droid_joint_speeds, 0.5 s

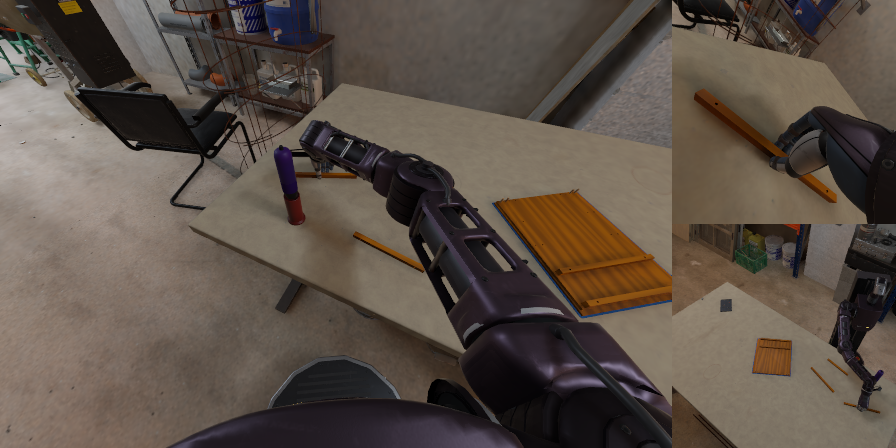R joints 79 4 -86 47 49 -63 59, 683 2 14, 0 0 -100, 99 -12 0, 9, tips 12 27 105, 18 48 106, 3 50 105, -10 48 103, -23 51 92. Torso joints 527. Base. Head -4 53. Camera 126 -7 481, 61 -5 -79, -8 -100 0

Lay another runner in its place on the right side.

[0.03, 0.02, 0.02, 0.04, 0.01, -0.05, -0.01, 1.00, 0.000, 0.004, -0.002, 0.000, -0.003, -0.002, 0.000, -0.003, -0.001, 0.000, 0.000, -0.001, -0.001, -0.015, -0.002, 0.000, 0.000, 0.000, 0.000, 0.00, 0.00]
